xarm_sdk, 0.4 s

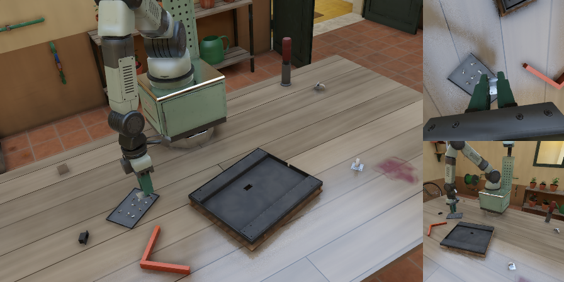R 303 -272 91, 8 3 -100, 100 1 8, 17. Camera 1191 -469 869, -73 35 -58, 48 87 -9
arm.set_servo_cartesian([302.8, -271.5, 90.9, 175.3, -1.5, 90.8])
arm.set_gripper_position(153)

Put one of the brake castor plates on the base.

arm.set_servo_cartesian([340.7, -208.5, 91.8, 174.5, -5.1, 62.0])
arm.set_gripper_position(0)
